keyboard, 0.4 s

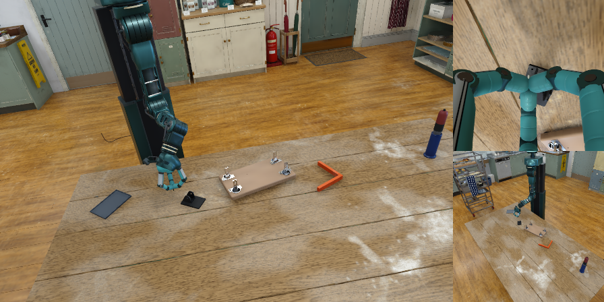R -302 792 929, -2 99 -16, 64 13 75, 0, tips 0 -8 136, 7 4 136, -7 4 136. Base. Camera 870, -6 56 82, 99 11 0

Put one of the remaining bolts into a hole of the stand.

> d68 f10 w5 k2 q6 j2
